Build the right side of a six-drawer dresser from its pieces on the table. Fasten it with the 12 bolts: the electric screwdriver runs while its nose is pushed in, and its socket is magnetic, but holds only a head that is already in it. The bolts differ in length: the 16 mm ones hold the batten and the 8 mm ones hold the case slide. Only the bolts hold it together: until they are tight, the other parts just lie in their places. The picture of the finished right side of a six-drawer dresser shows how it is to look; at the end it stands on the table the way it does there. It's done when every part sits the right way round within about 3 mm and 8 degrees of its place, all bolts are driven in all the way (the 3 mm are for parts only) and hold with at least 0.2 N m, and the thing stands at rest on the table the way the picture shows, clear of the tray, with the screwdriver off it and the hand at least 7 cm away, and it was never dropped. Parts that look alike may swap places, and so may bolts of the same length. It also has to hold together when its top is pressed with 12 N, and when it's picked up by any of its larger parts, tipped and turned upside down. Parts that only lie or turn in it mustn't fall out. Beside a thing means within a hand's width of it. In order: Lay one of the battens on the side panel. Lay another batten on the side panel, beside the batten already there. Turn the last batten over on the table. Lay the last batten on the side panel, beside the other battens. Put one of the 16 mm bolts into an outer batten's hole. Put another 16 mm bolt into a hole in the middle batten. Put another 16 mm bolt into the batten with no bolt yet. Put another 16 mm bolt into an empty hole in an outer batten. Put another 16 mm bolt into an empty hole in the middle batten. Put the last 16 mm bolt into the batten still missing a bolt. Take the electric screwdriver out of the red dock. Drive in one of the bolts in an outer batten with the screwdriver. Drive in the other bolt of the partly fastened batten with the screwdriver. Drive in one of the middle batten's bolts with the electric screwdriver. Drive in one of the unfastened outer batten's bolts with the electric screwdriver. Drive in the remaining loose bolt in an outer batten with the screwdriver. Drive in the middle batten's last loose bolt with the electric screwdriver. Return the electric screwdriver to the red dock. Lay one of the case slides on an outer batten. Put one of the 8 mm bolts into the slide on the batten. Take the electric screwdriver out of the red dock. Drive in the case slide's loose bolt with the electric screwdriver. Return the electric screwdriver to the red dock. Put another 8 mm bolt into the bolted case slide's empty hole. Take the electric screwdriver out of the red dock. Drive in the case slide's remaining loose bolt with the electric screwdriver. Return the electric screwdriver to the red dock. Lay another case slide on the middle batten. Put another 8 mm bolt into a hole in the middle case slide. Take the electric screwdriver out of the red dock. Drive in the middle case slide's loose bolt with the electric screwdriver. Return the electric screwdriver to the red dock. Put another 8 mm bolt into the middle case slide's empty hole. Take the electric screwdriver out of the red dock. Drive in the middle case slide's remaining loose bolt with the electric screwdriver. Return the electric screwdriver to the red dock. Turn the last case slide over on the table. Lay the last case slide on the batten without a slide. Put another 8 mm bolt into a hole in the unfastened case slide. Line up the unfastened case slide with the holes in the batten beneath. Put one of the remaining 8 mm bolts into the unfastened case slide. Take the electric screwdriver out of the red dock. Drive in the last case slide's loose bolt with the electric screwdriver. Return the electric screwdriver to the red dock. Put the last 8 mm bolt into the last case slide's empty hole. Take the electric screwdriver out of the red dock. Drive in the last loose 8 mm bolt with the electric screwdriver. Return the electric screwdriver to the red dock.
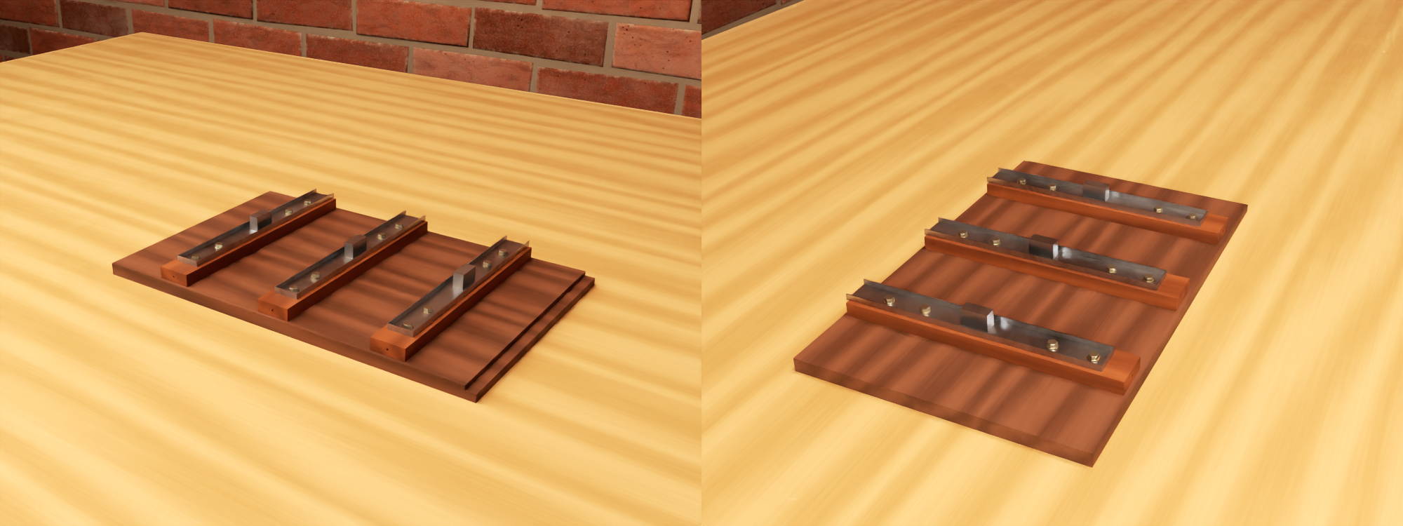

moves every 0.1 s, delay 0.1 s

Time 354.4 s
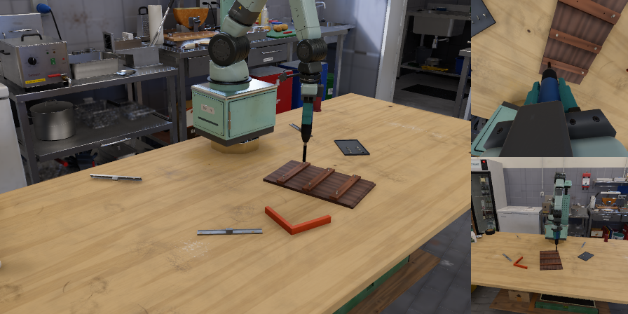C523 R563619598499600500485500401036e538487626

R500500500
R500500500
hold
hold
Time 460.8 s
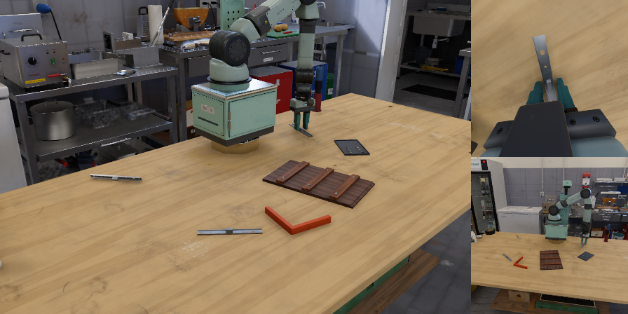C523 R574660696500600500593500538016e566520690

hold
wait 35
R500499500
R500491499
R500482498
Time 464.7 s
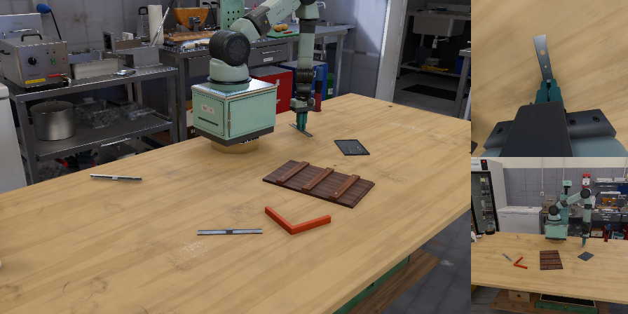C523 R574660696500600500593500538007e566519689

R506474488500503500500
R514470474500507501500
R518474461500510501500
R518482453500511500500
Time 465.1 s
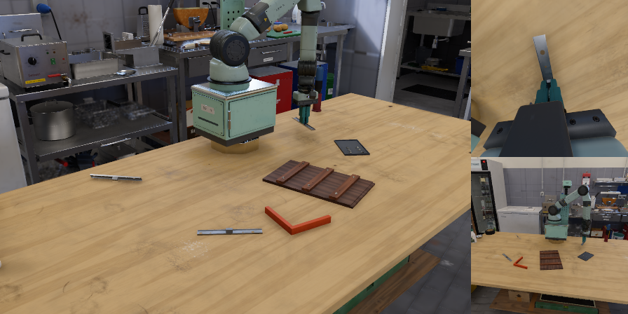C523 R579648688500600500595500531007e567509670

R515489450500512500500
R513492447500513500500
R509496447500513500500
R506499448500512500500
